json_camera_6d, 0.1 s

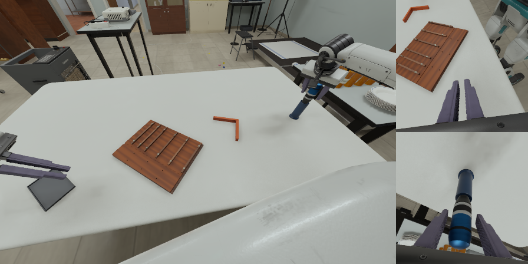R 543 -185 630, 45 28 85, -59 -61 52, 60. L -401 120 390, 64 41 65, 6 81 -58, 12. Base. Head -20 50. Camera 509, 0 -64 -77
{"right": {"position": [0.543, -0.185, 0.630], "rotation": [-0.667, 0.737, 0.108, -0.595, -0.614, 0.519], "gripper": 0.060}, "left": {"position": [-0.401, 0.120, 0.390], "rotation": [0.769, -0.407, -0.492, 0.061, 0.814, -0.578], "gripper": 0.012}, "base": [0.000, 0.000, 0.000], "head": [-0.348, 0.874]}

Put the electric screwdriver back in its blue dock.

{"right": {"position": [0.544, -0.184, 0.630], "rotation": [-0.669, 0.735, 0.111, -0.593, -0.617, 0.517], "gripper": 0.070}, "left": {"position": [-0.401, 0.120, 0.390], "rotation": [0.769, -0.407, -0.492, 0.061, 0.814, -0.578], "gripper": 0.012}, "base": [0.000, 0.000, 0.000], "head": [-0.348, 0.874]}
